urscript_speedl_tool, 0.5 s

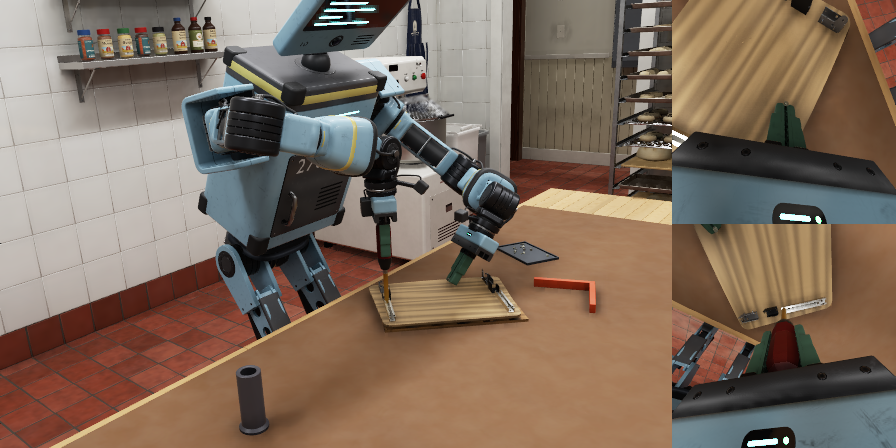R 77 447 1293, 1 100 0, 5 0 -100, 31. L 240 562 1382, -55 81 -20, -33 1 94, 2. Base. Camera 1352, -2 29 96, 100 6 0

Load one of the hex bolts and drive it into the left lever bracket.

speedl(in_tool([-0.001, -0.001, 0.003, 0.00, 0.00, 0.00]), a=5) # right
rq_move(254) # right
speedl(in_tool([0.000, 0.000, 0.000, 0.00, 0.00, 0.00]), a=5) # left
rq_move(255) # left
set_base([0.000, 0.000, 0.000])
